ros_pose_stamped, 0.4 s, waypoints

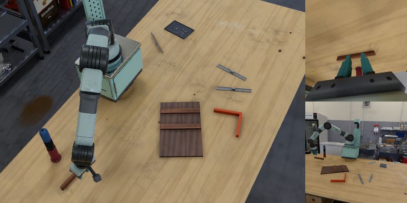R 201 -517 98, -29 3 -96, -11 -99 0, 30. Camera 917 -1001 1465, -37 53 -77, 86 51 -6
pose: {position: {x: 0.2009, y: -0.5169, z: 0.0981}, orientation: {x: -0.988, y: 0.054, z: 0.145, w: 0.007}}
gripper: {position: 0.0297}

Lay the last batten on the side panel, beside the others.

pose: {position: {x: 0.1268, y: -0.5610, z: 0.0788}, orientation: {x: -0.933, y: 0.319, z: 0.159, w: 0.052}}
